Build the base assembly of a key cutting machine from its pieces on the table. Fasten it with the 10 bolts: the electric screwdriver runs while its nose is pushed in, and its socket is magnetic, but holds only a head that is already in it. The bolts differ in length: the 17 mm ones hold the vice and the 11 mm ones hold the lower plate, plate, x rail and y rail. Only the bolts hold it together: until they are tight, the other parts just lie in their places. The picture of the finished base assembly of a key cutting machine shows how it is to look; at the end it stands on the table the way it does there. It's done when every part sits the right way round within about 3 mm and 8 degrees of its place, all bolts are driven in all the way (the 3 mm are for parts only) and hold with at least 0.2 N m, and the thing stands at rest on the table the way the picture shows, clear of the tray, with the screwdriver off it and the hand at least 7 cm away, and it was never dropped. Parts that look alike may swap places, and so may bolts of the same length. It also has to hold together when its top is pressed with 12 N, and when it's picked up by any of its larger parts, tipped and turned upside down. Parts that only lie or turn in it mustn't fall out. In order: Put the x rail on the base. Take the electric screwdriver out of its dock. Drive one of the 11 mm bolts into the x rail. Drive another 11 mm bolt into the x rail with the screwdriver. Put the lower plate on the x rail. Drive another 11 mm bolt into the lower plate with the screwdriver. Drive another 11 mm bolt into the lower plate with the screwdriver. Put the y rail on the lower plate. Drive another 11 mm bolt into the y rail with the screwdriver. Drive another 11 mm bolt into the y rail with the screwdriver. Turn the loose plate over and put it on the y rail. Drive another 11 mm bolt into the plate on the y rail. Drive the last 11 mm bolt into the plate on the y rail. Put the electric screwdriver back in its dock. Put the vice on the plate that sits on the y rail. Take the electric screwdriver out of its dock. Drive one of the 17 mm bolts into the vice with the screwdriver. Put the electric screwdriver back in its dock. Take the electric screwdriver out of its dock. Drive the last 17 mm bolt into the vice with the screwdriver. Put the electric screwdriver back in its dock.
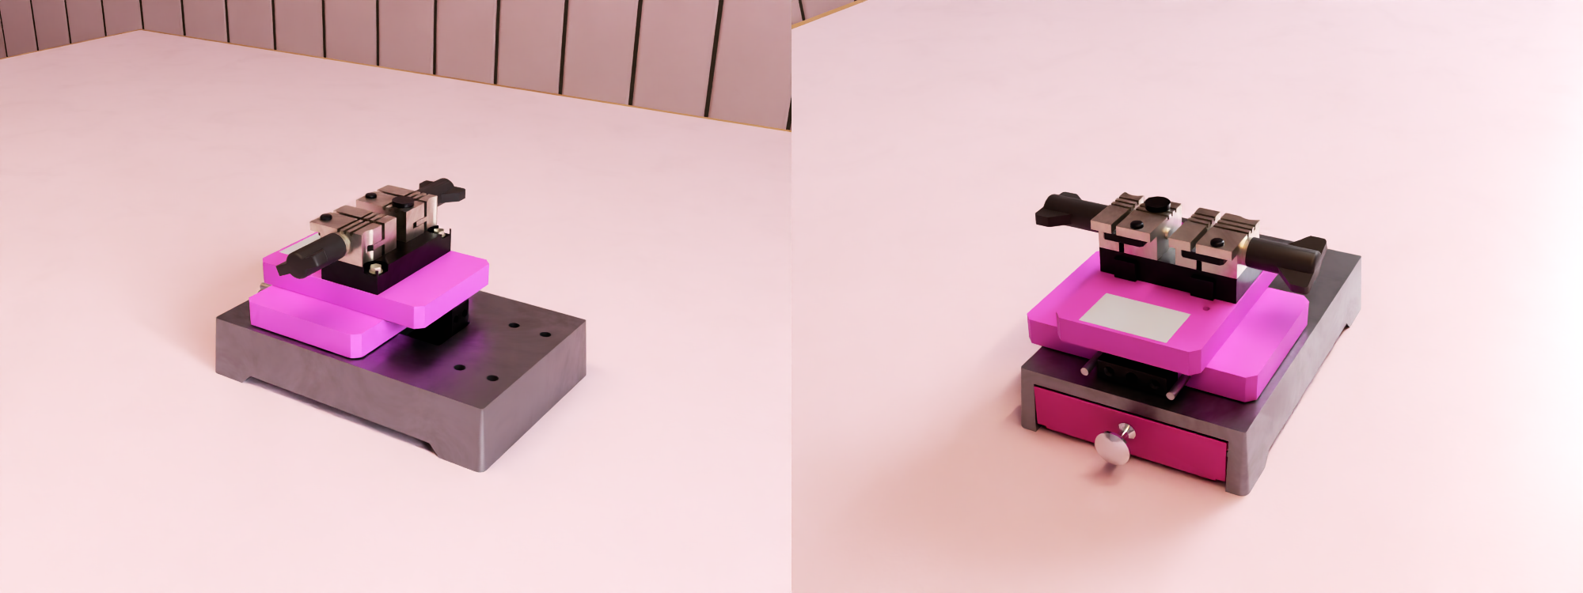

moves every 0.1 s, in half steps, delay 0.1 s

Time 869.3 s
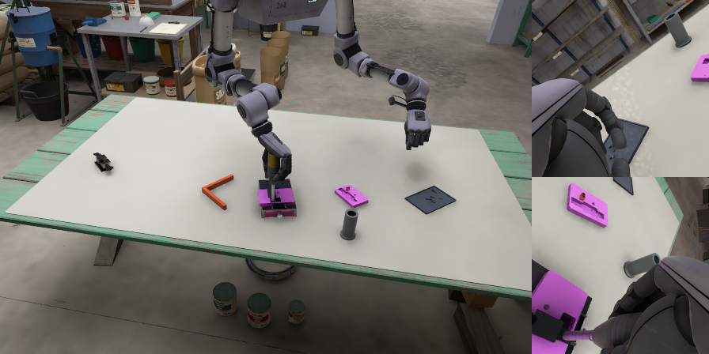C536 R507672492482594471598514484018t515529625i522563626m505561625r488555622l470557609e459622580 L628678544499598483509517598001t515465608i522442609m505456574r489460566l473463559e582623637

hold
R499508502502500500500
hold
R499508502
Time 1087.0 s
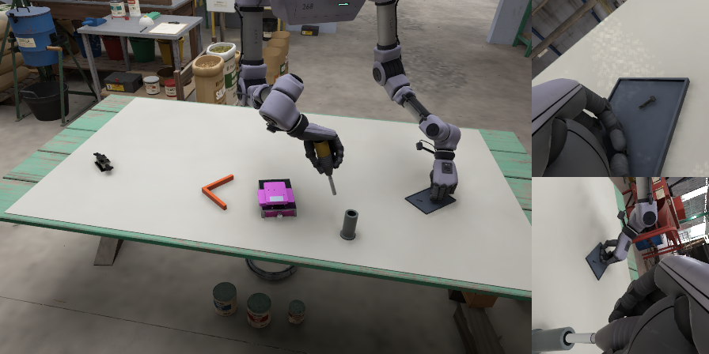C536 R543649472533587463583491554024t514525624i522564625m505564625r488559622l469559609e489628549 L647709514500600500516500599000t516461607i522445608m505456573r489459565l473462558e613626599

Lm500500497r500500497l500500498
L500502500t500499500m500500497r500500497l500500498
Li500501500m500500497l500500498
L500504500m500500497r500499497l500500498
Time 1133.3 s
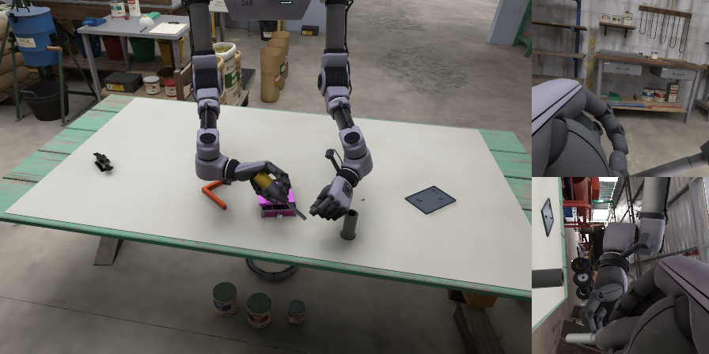C536 R510666460562545436578454543024t514525624i522564625m505564625r488559622l469559609e452623552 L530675449427565477497530595000t515457608i521449609m505456565r488458557l472461552e556622558

hold
hold
Ri499482494
Ri499482494
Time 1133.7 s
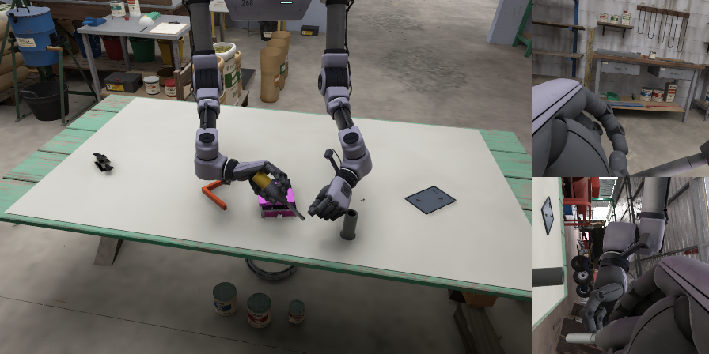C536 R510667461562545436578454542024t514525624i522564625m505564625r488559622l469559609e452623553 L530675449427565477497530595000t515457608i521449609m505456565r488458557l472461552e557622558

hold
Ri499482493
Ri499482493
Ri499482493
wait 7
R493494504501500504500 L505502505497504497500t501499499i500501499m500500502r500501501l500500501
R483490508504500507500 L511504512492510492500t500504500i500497500m500501505r500501505l500501504
R469482517507502513500 L520508522484518485500t500507501i500494501m500500506r500503507l500501505
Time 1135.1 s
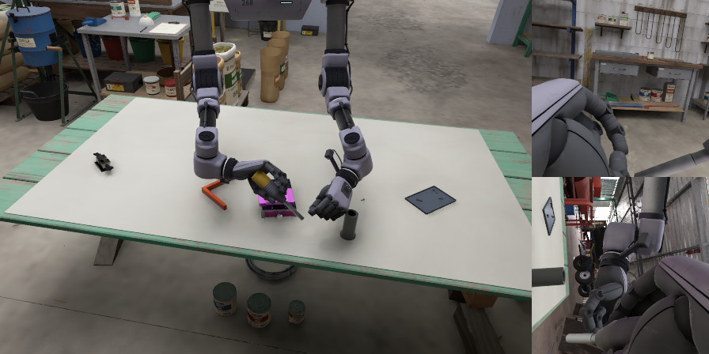C536 R509666461561547436579455542024t514525624i522564625m505564625r488559622l469559609e452623553 L531675450428566478500531595000t515458608i521448609m505456566r488458558l472461553e557622558

R457476526510502518500 L527508529479526480500i501494501m500500506r500502507l500501505
R445470535514502524500 L536504539474534475500m500500505l500501504
R437466539517502529500 L541498544471540472500t500502500
R435466540517502529500 L539490546470542470500
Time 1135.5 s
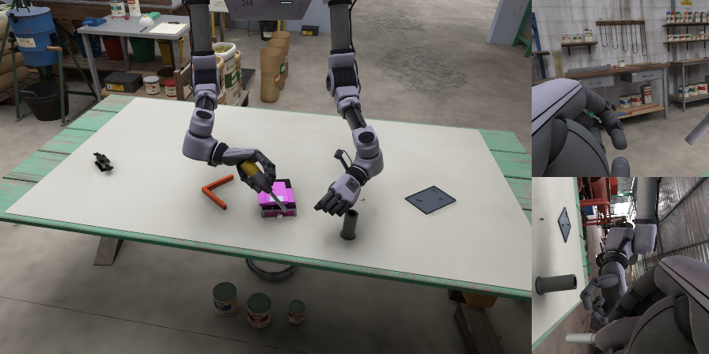C536 R498661468552561440585464537024t514525624i522564625m505564625r488559622l469559609e450626563 L538676457435574480525545586000t515464609i522442609m505456573r489460566l473462559e564623560

R435466538517502529500 L539484544472544469500
R433464540517500531500 L539482546473548471500
R437466539517500531500 L542486548475550473500
R444468533517502527500 L542494548479550472500
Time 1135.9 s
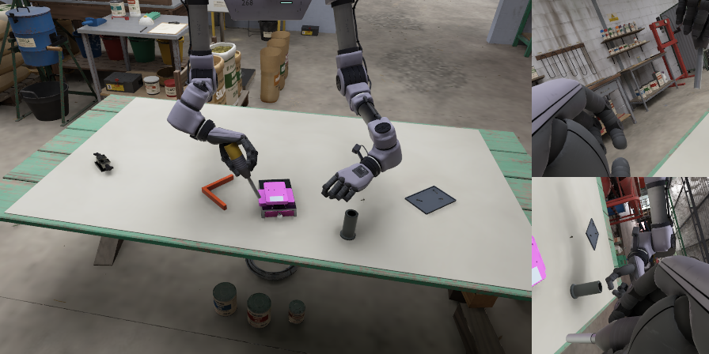C536 R484654477536577448592479533024t514525624i522564625m505564625r488559622l469559609e446628570 L547674468447583483561551561001t515465608i522442609m505456574r489460566l473462559e573622563

R449470530514502524500 L542502548479550472500
R463478519510500518500 L541512544482552473500
R476486512507500513500 L543522543483554473500
L543530545485554473500
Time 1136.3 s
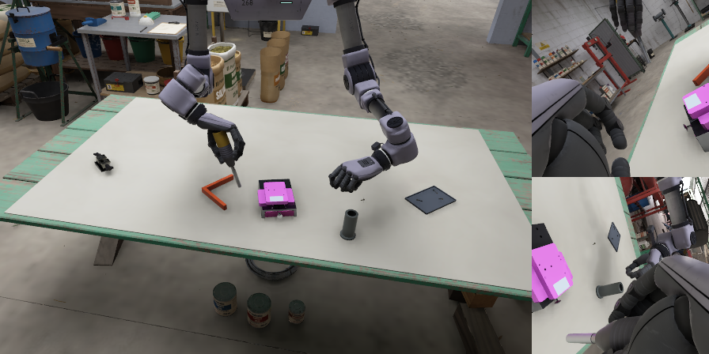C536 R474650483523586455595491531024t514525624i522564625m505564625r488559622l469559609e442628571 L556675478460591487587542525001t515465608i522442609m505456574r489460566l473462559e579620562

R496496501 L542540548488554474500
R498498500 L540544548490554474500
L539544544492556475500
L539544544496556474500
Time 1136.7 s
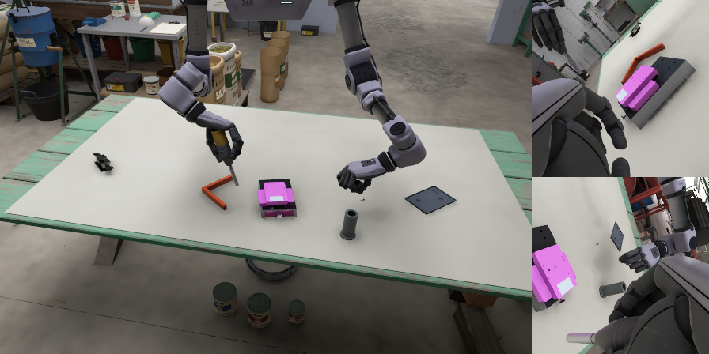C536 R473649483522587456595492531024t514525624i522564625m505564625r488559622l469559609e442628571 L566684488473596491595525484001t515465608i522442609m505456574r489460566l473462559e579619558

L538544547496556474500
L535540545498556476500
L537538545501556477500
L536532539501552477500
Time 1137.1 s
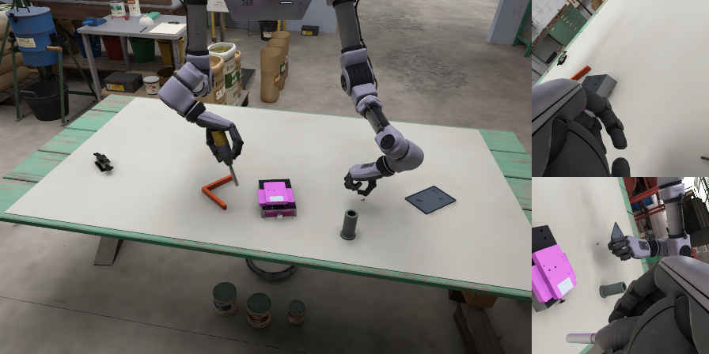C536 R473649483522587456595492531024t514525624i522564625m505564625r488559622l469559609e442628571 L575693499487599496583509445001t515465608i522442609m505456574r489460566l473462559e575618553

L533526536503548479500
L523520530505536485500
L514510517502520491500
L508504508501510494500
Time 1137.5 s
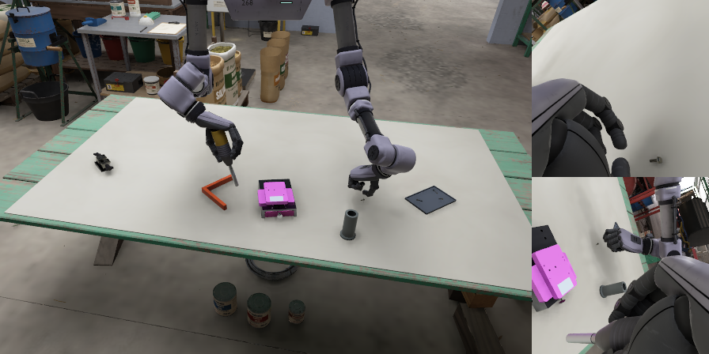C536 R473649483522587456595492531024t514525624i522564625m505564625r488559622l469559609e442628571 L581698506498600500563501423001t515465608i522442609m505456574r489460566l473462559e570618551

hold
hold
hold
hold
hold
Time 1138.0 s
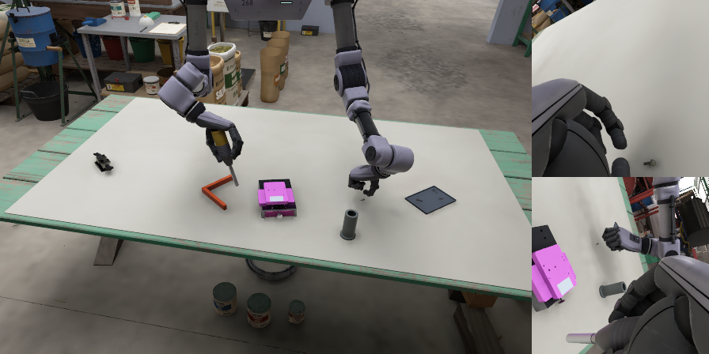C536 R473649483522587456595492531024t514525624i522564625m505564625r488559622l469559609e442628571 L582699506500600500561500421001t515465608i522442609m505456574r489460566l473462559e569619552

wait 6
Rt505539483
hold
hold
hold
Ri499482493
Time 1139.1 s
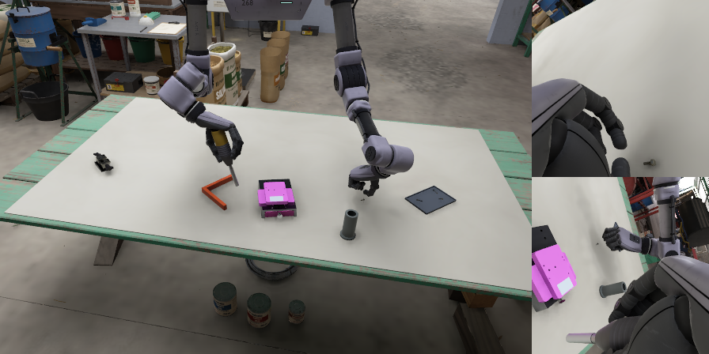C536 R473649483522587456595492531024t515525624i522564625m505564625r488559622l469559609e442628571 L582699506500600500561500421001t515465608i522442609m505456574r489460566l473462559e569619552

Rt504539484
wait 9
L500504500
L500510502
L503516503
L503526503500498500500
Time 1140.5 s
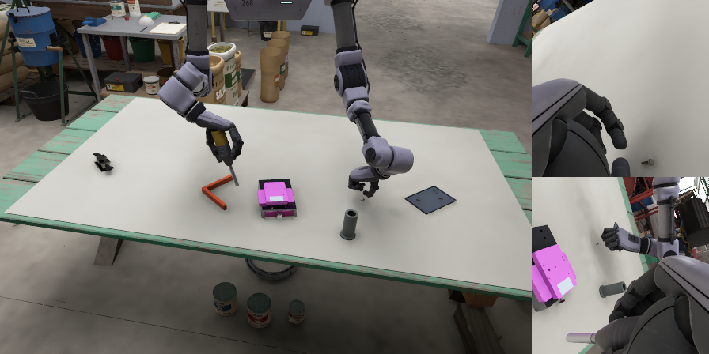C536 R473649483522587456595492531024t515525624i522564625m505564625r488559622l469559609e442628571 L582700507500600500561500421001t515465608i522442609m505456574r489460566l473462559e569618552

L505532503
L503530503500498500500
L503526503
Rt503539484 L500522500
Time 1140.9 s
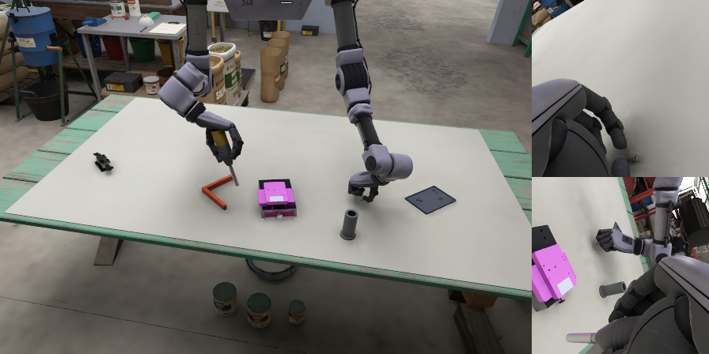C536 R473649483522587456595492531024t515525624i522564625m505564625r488559622l469559609e442628571 L583706508500600500562500422001t515465608i522442609m505456574r489460566l473462559e569616547

L498514499
L500508498
Ri499482494 L500506502
Ri499482494
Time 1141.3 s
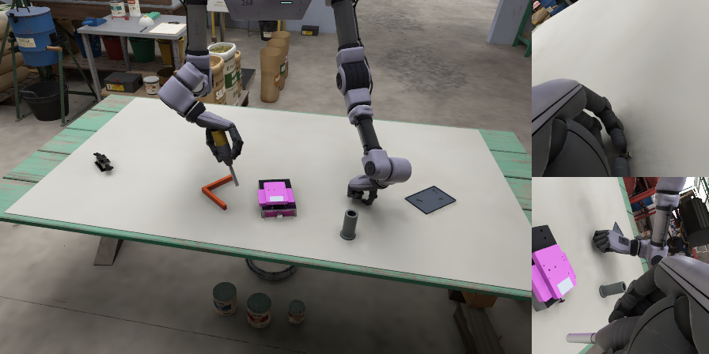C536 R473649483522587456595492531024t514525624i522564625m505564625r488559622l469559609e442628571 L583709508500600500562500422001t515465608i522442609m505456574r489460566l473462559e569614543

Ri499482494
Ri499482493
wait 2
Lt501501501
hold
Rt504539484 Li500500501
hold
Lt500501501
Lt500497500i500503500
Lt500496500i500505500
Lt500496500
Lt500496500i500505500
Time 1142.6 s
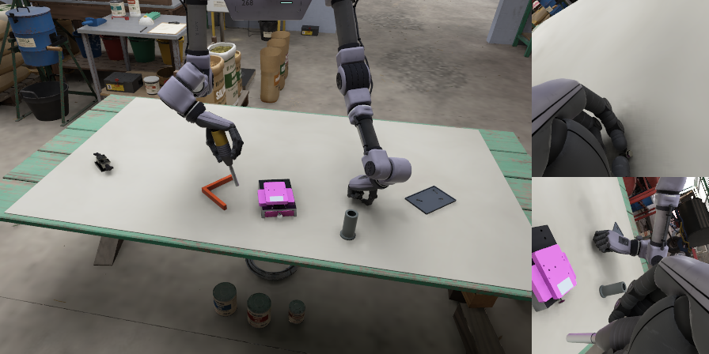C536 R473649483522587456595492531024t514525624i522564625m505564625r488559622l469559609e442628571 L583709508500600500562500422000t516463608i522444610m505456574r489460566l473462559e569614543

L500502500i500504500
Lt500497500
Lt500500499i500501499
Lt501498498i500504497m500500498r500499498l500500498
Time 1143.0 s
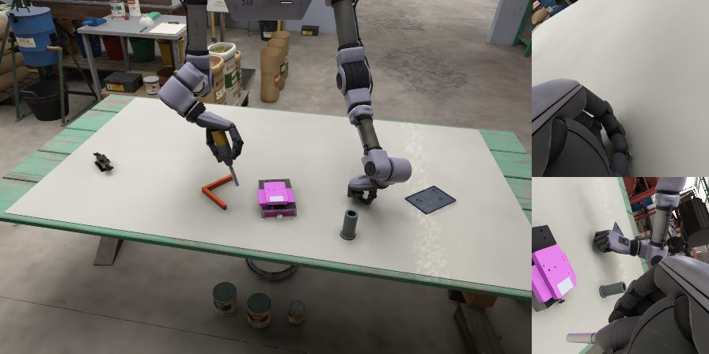C536 R473649483522587456595492531024t514525624i522564625m505564625r488559622l469559609e442628571 L583709508500600500562500422000t516460608i521448610m505456574r489460566l473462559e569614543

Lm500500497r500500497
Lm500500497l500500497
Lm500500497r500500497
Lm500500497r500500497l500500498
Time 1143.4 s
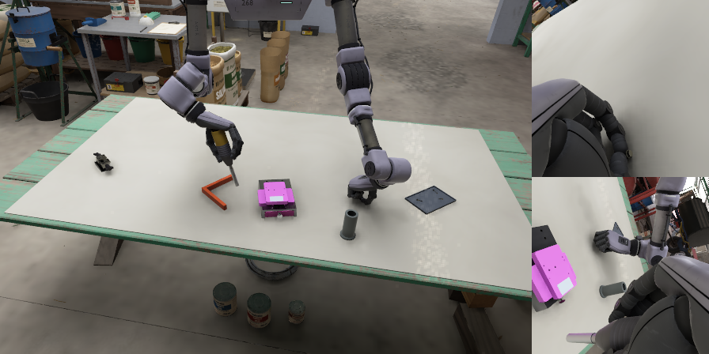C536 R473649483522587456595492531024t514525624i522564625m505564625r488559622l469559609e442628571 L583709508500600500562500422000t516460607i521448609m505456571r489460563l473462557e569614543

L500498500m500500497l500500498
L500490500m500500497r500500497l500500498
Ri499482494 L500480500m500500497r500499498l500500498
Ri499482494 L502472501i500503499m500500497r500499498l500499498
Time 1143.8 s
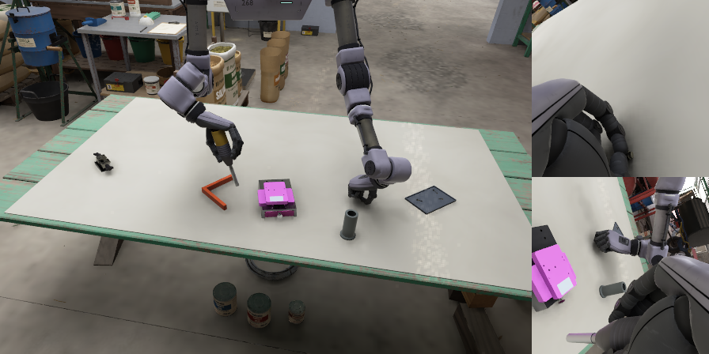C536 R473649483522587456595492531024t514525624i522564625m505564625r488559622l469559609e442628571 L583709508500600500562500422000t516460607i521449609m505456568r489460560l473462555e569615545

Rt505539484i499482494 L502466501m500499498r500499499
Ri499481493 L502470500t500497499r500499499
Ri499481493 L502480500r500499499l500499499
Ri499481493 L500488500r500499499
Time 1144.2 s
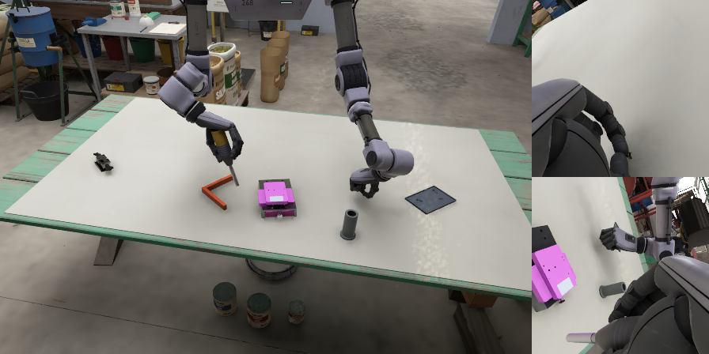C536 R473649483522587456595492531024t515525624i522564625m505564625r488559622l469559609e442628571 L583702508500600500562500422000t516460607i521449609m505455565r488459558l473461553e570618551

Ri499481493 Li500503498
Rt504539484i499481493
Ri499481493
Ri499481493
Ri499481493
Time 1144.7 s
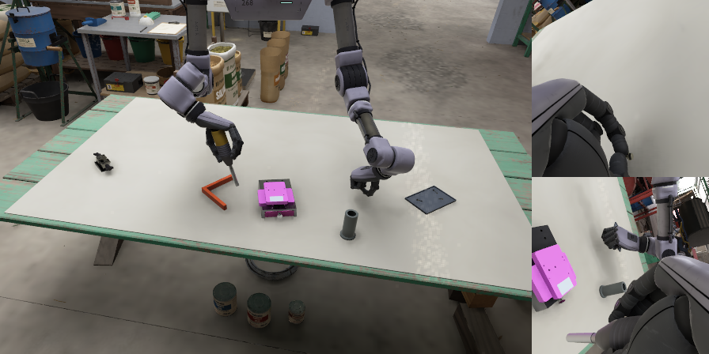C536 R473649483522587456595492531024t515525624i522564625m505564625r488559622l469559609e442628571 L583701508500600500562500422000t515460608i521449609m505455565r488458557l472461552e570619553

Ri499481493 Lt501497499
Ri499481493
Ri499481493
Rt503538484i499481493
Ri499481493
Ri499481493
Ri499481493
Ri499481493
Ri499481493
Ri499481493
Ri499481493
Ri499481493
Ri499481493
Ri499481493
Ri499481493
Ri499481493 Li500504498
Ri499481493
Ri499481493
Ri499481493
Ri499481493
Ri499481493
Ri499481493
Ri499481493
Ri499481493
Ri499481493 Lt502497499
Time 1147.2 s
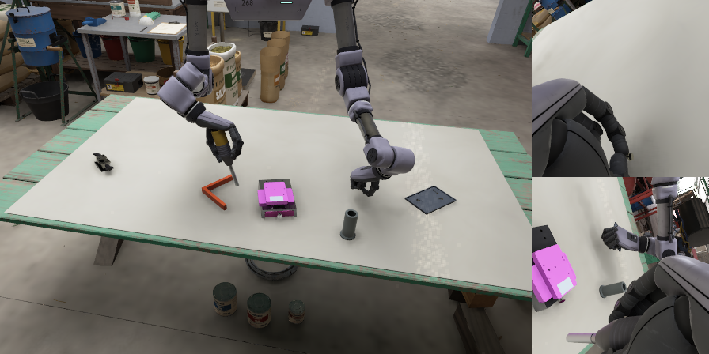C536 R473649483522587456595492531024t515525624i522564625m505564625r488559622l469559609e442628571 L583701508500600500562500422000t515460608i521450609m505455565r488458557l472461552e570619553

Ri499481493
Ri499481493
Ri499481493
Ri499481493
Ri499481493
Ri499481493
Ri499481493
Ri499481493
Ri499481493
Ri499481493
Ri499481493
Ri499481493
Ri499481493
Ri499481493
Ri499481493
Ri499481493
Ri499481493
R507498496499500496500i499481493 L497498495500494500500
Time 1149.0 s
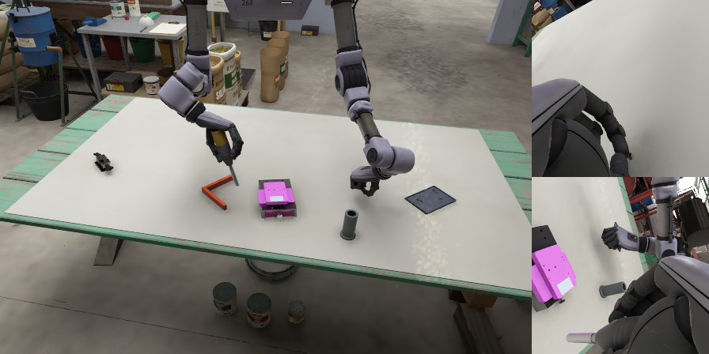C536 R473649483522587456595492531024t515525624i522564625m505564625r488559622l469559609e442628571 L583701508500600500562500422000t516460608i521449609m505455565r488458557l472461552e570619553

R516500490498502490500i499481493 L491496490499488504500
R535502482491502479500i499481493 L485490479498476509500
R553506473487504470500i499481493 L479484470497462513500
R568506464485506462500i499481493 L471476462497452515500
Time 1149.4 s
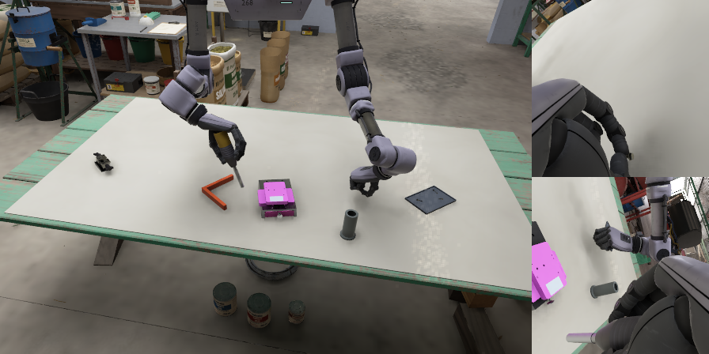C536 R477650481528584453594485530024t515525624i522564625m505564625r488559622l469559609e442628571 L581700506497600499570502429000t516460608i521449609m505455565r488458557l472461552e571618552

R578504455482506457500i499481493 L464468459498444519500
R579506453481506455500i499481493 L463462455499442523500i500504497
R578510455483506455500i499481493 L465458455502442524500
R569514459487504462500i499481493 L465460457503442524500
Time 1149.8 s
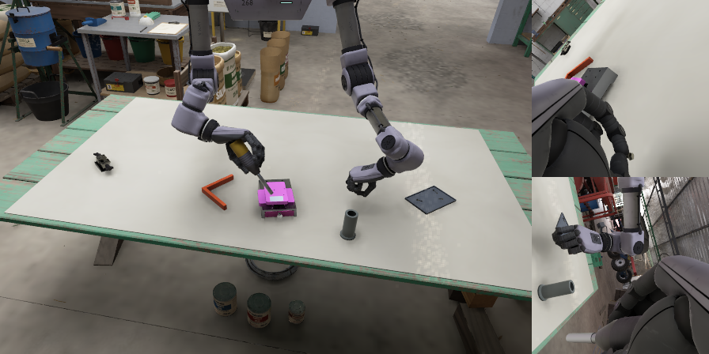C536 R494651471549566442587461530024t515525624i522564625m505564625r488559622l469559609e447627569 L574693497485599495591511460000t516460608i521449609m505455565r488458557l472461552e576619555

R557514462490502474500i499481493 L461462458504442526500
R540514470494502485500i499481493 L460468458506442527500
R528514477i499481493 L460474458508444527500
R519510483500500498500i499481493 L459472456511444528500
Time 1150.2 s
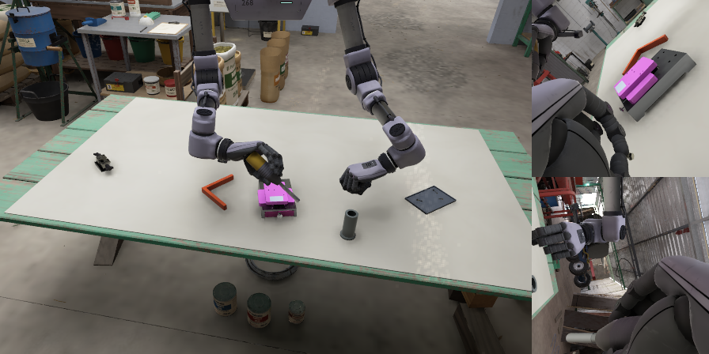C536 R506653463560550437578446531024t515525624i522564625m505564625r488559622l469559609e451626562 L565685487472595489596528501000t516460608i521449609m505455565r488458557l472461552e580620561

R511506487i499481493 L463470457513444528500
Ri499481493 L465468457515446527500
Ri499481493 L461468458515446529500
Ri499481493 L459478456517448531500
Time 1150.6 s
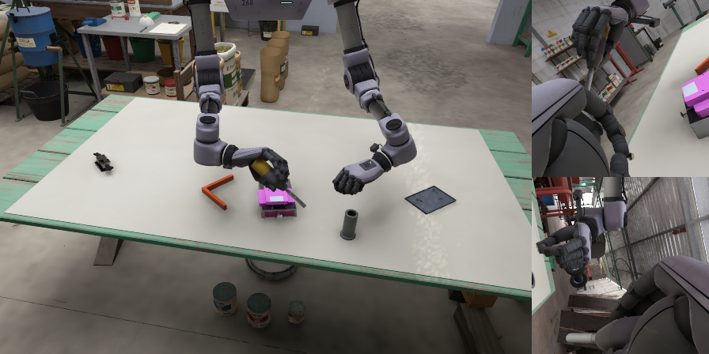C536 R509655461560549437577445531024t515525624i522564625m505564625r488559622l469559609e453625559 L557678477459590484580544542000t516460608i521449609m505455565r488458557l472461552e579622567

Ri499481493 L459492456519448530500
Ri499481493 L461508456521450530500
Ri499481493 L461520458522452532500
Ri499481493 L461518456524452531500
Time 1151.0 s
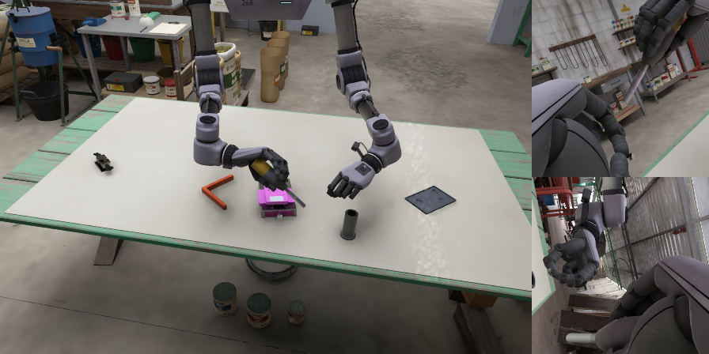C536 R509655461560549437577445531024t515525624i522564625m505564625r488559622l469559609e453625559 L548676468447582479547549573000t516460608i521449609m505455565r488458557l472461552e573624569

Ri499481493 L461510458526452531500
Ri499481493 L459502456528454533500
Ri499481493 L457494457530456532500
Ri499481493 L461488458528460531500
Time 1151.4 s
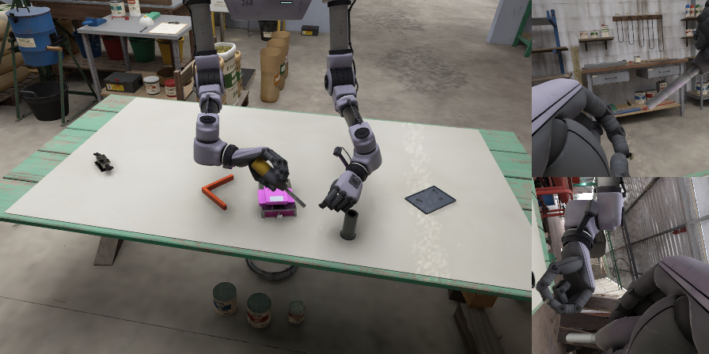C536 R509655461560549437578445531024t515525624i522564625m505564625r488559622l469559609e453625559 L539678458435572474507539592000t516460608i521450609m505455565r488458557l472461552e562625567

Ri499481493 L467486463525466527500
Ri499481493 L475488473519476520500
Ri499481493 L483492481513484513500
Ri499481493 L492498492
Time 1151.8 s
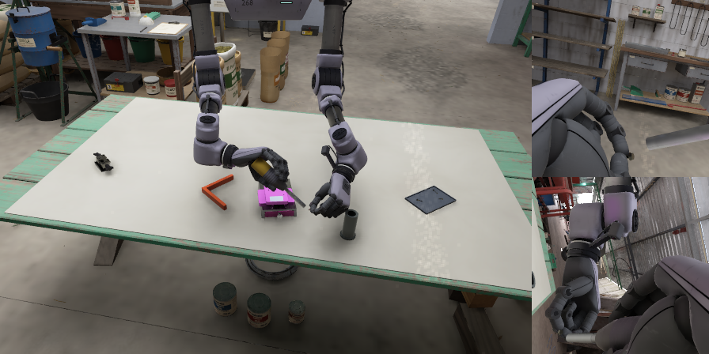C536 R509655461560549437578445531024t515525624i522564625m505564625r488559622l469559609e453625559 L532674450428563470478520595000t516460608i521450609m505455565r488458557l472461552e551624564

Ri499481493
Ri499481493
Ri499481493
Ri499481493
Ri499481493
Ri499481493
Rt503538484i499481493
Ri499481493 B500499504
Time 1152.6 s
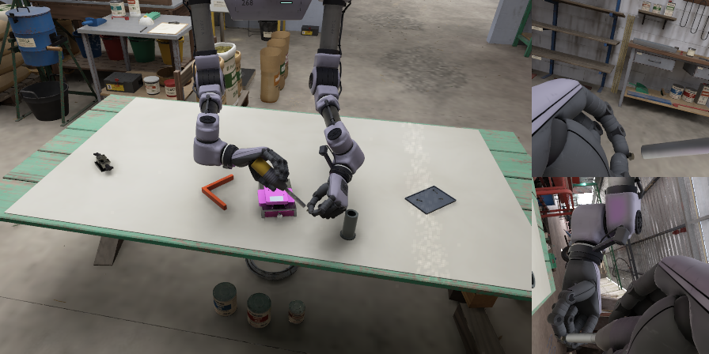C536 R509655461560549437577445531024t515525624i522564625m505564625r488559622l469559609e453625559 L531674449428562470474517595000t516460608i521450609m505455565r488458557l472461552e550624563

Ri499481493 B498496516
Ri499481493 B497493532
Ri499481493 L500500500 B495489547
Ri499481493 B495486559
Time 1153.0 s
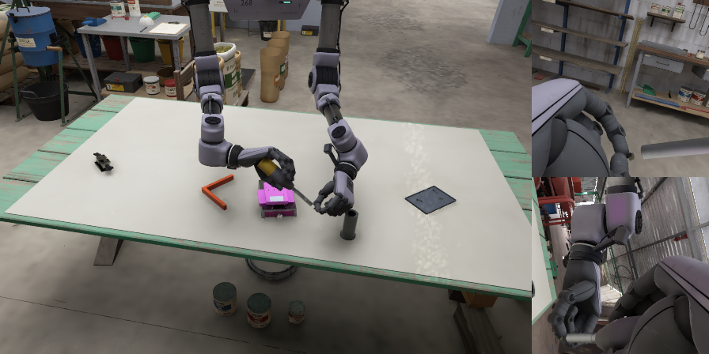C536 R516655462564549441575445536024t514525624i522564625m505564625r488559622l469559609e453625557 L538674452430562465468517593000t516460608i521450609m505455565r488458557l472461552e549624566

Ri499481493 B494485566
Ri499481493 B494485569
Ri499481493 B494485567
Ri499481493 B495486559
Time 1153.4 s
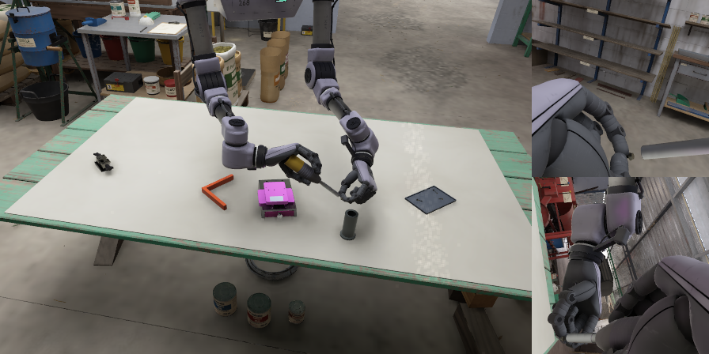C536 R535655470575549455567445550024t514525624i522564625m505564625r488559622l469559609e455625551 L559674464438562452450517585000t516460608i521450609m505455565r488458557l472461552e548624578

Ri499481493 B495488549
Ri499481493 B496492535
Ri499481493 B498496518
Ri499481493 B499498510
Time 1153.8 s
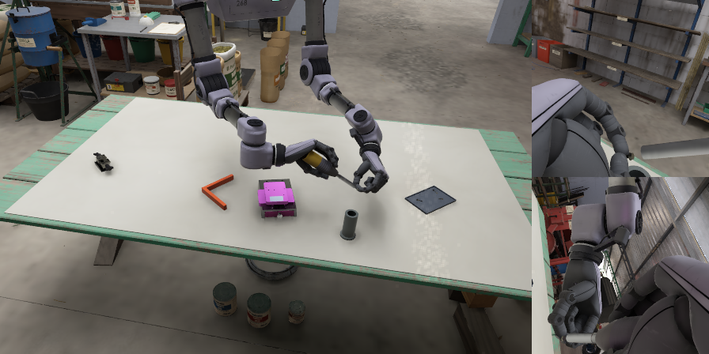C536 R546655477580549465560445559024t514525624i522564625m505564625r488559622l469559609e457625546 L571674475445562444440517578000t516460608i521450609m505455565r488458557l472461552e544624587

Ri499481493 B498498516
Ri499481493 B495495532
Ri499481493 B491492548
Ri499481493 B489489561
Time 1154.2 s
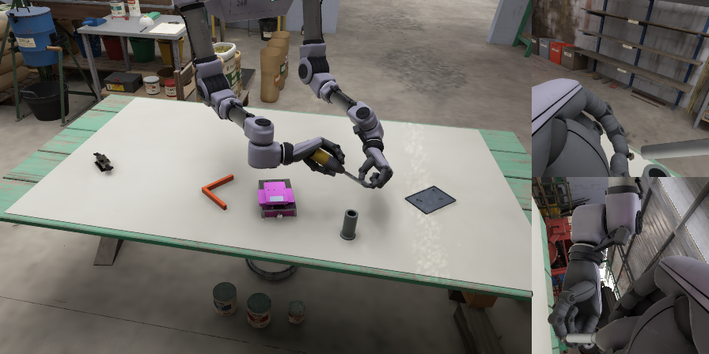C536 R553655482582549471555445563024t514525624i522564625m505564625r488559622l469559609e458625545 L577674481449562440434517574000t516460608i521450609m505455565r488458557l472461552e543624591

Ri499481493 B488488568
Ri499481493 B489487569
Ri499481493 B489488565
Ri499481493 B490489558
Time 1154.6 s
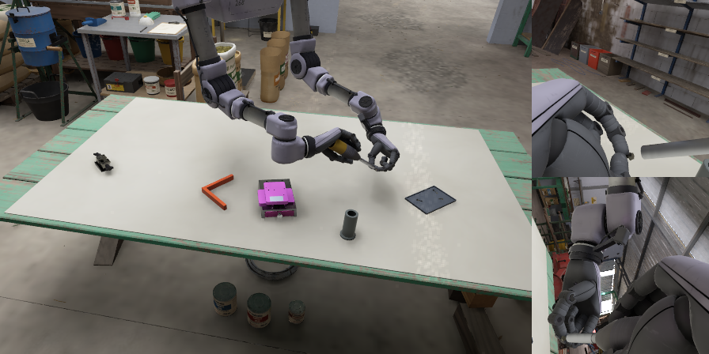C536 R567655500586549488542445572024t514525624i522564625m505564625r488559622l469559609e462625543 L591674504462562431421517559000t516460608i521450609m505455565r488458557l472461552e536624604

Ri499481493 B492492547
Ri499481493 B494494534
Ri499481493 B497497517
Ri499481493
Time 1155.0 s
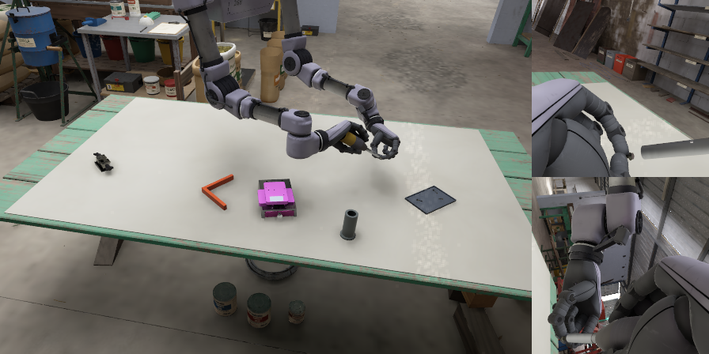C536 R574655513587549499532445577024t514525624i522564625m505564625r488559622l469559609e465625541 L598674520471562427414517548000t516460608i521450609m505455565r488458557l472461552e530624613

Ri499481493
Ri499481493
Ri499481493
Ri499481493
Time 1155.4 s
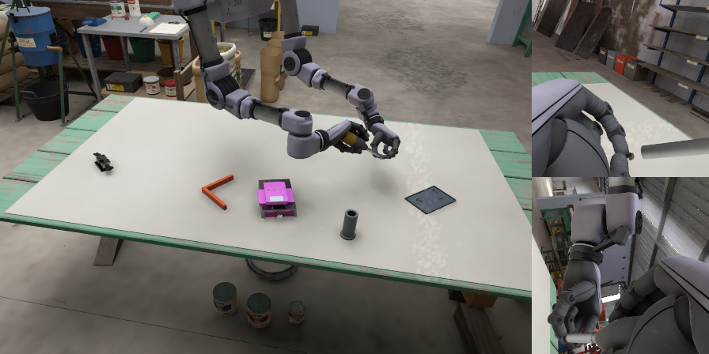C536 R574655512587549499532445577024t514525624i522564625m505564625r488559622l469559609e465625541 L598674519471562427414517548000t516460608i521450609m505455565r488458557l472461552e529624613

Ri499481493
Ri499481493
Ri499481493
Ri499481493
Ri499481493
Ri499481493 Lt501497499
Ri499481493
Ri499481493
Ri499481493
Ri499481493
Ri499481493
Ri499481493
Ri499481493
Ri499481493
Ri499481493
Ri499481493
Ri499481493
Ri499481493
Ri499481493
Ri499481493
Ri499481493
Ri499481493
Ri499481493
Ri499481493
Ri499481493
Ri499481493
Ri499481493
Ri499481493
Ri499481493
Ri499481493
Ri499481493
Ri499481493
Ri499481493
Ri499481493
Ri499481493
Ri499481493
Ri499481493
Ri499481493
Ri499481493
Ri499481493
Ri499481493
Ri499481493
Ri499481493
Ri499481493
Ri499481493
Ri499481493
Ri499481493
Ri499481493
Ri499481493
Ri499481493
Rt504538484i499481493
Ri499481493
Ri499481493
Ri499481493
Ri499481493
Ri499481493
Ri499481493
Ri499481493
Ri499481493
Ri499481493 L500498500
Ri499481493 L500496498502500500500
Ri499481493 L498494499504500499500
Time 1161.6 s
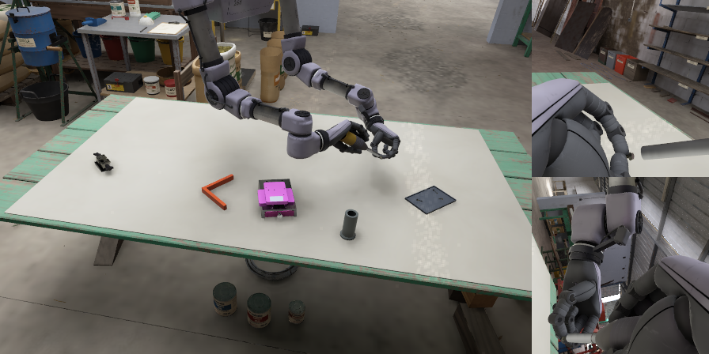C536 R574655512587549499532445577024t514525624i522564625m505564625r488559622l469559609e465625541 L598674520471562427414517548000t516460608i521450609m505455565r488458557l472461552e529624613

Ri499481493 L496490499
Ri499481493 L494492499502502500500
Ri499481493 L496496499
Ri499481493 L498498499
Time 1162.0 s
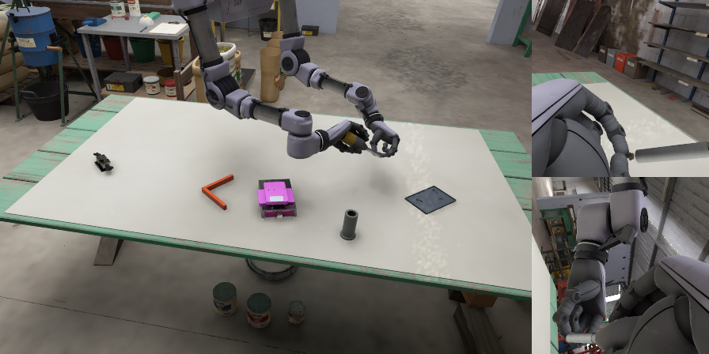C536 R574655512587549499532445577024t514525624i522564625m505564625r488559622l469559609e465625541 L597672519471564429415516549000t516460608i521450609m505455565r488458557l472461552e528624612

Ri499481493
Ri499481493
Ri499481493
Ri499481493
Ri499481493
Ri499481493
Ri499481493 L500498498
Ri499481493 L498498499500498500500t501498499r500500501
Ri499481493 L498500499i500503498m500501501l500500501
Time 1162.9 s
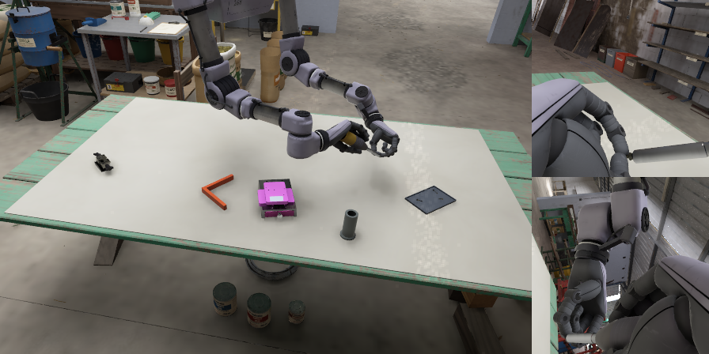C536 R574655512587549499532445577024t514525624i522564625m505564625r488559622l469559609e465625541 L596672519471564429415516549000t516460608i521450609m505455565r488458557l472461552e527624612

Ri499481493 L498500499t501498500
Ri499481493 Lr500501501
Ri499481493 L500498498m500500501
Ri499481493 L498498499r500500501l500500501
